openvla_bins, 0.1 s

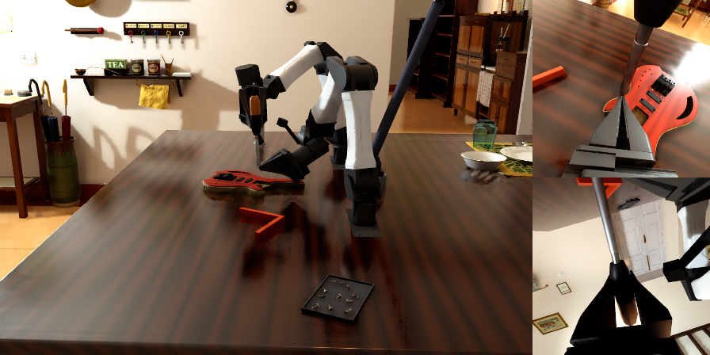R -29 -150 1531, 12 38 -92, 99 -9 10, 29. L -10 -32 1571, -83 55 -7, -24 -24 94, 1. Camera 1262, 1 -96 -28

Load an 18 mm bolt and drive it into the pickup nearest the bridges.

126 129 128 129 129 123 66 128 128 128 128 128 127 0
